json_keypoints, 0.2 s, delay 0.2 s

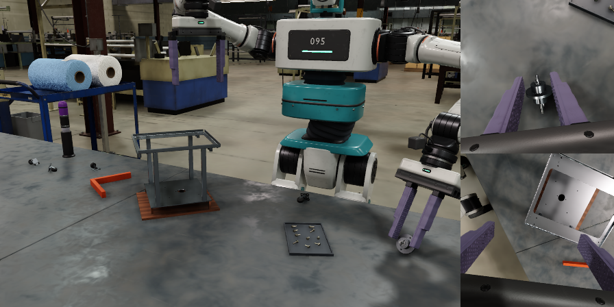R 500 -230 343, 0 1 -100, 87 -50 0, 128. L 580 355 38, 39 -21 -90, -46 -89 0, 40. Base. Camera 1436 398 459, -84 -47 -29, -49 87 0
{"right": {"points": [500.0, -230.4, 462.8, 435.8, -192.9, 343.0, 564.1, -266.6, 342.6]}, "left": {"points": [532.4, 380.5, 145.8, 565.6, 328.9, 38.4, 593.4, 382.0, 38.2]}, "base": [0.0, 0.0, 0.000]}

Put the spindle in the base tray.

{"right": {"points": [499.9, -230.4, 462.9, 435.7, -192.9, 343.1, 564.0, -266.6, 342.6]}, "left": {"points": [534.0, 379.1, 139.7, 567.6, 327.8, 32.4, 595.1, 380.5, 32.3]}}
